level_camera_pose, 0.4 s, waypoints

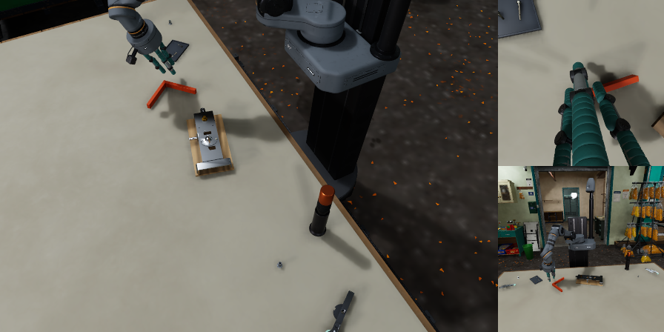R -307 964 1146, 28 94 20, 94 -31 12, 35. Base. Camera 1025, -1 81 59, 100 2 0
R423741537528594520594469512035 B500500500

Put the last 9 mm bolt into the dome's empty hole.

R420742546523596513594481471035 B500499500
